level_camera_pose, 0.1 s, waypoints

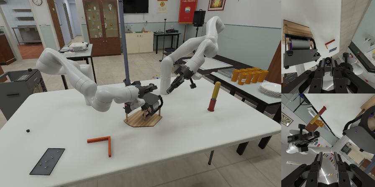R 57 364 703, 67 23 71, -64 67 39, 30. L 167 373 719, -69 64 -34, 3 -44 -90, 15. Camera 1410, -1 49 87, 100 1 0
R514591426567523571436567539030 L542593430431564466503456410015

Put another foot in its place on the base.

R501594425568534564435569532030 L540594430437571469486451414000
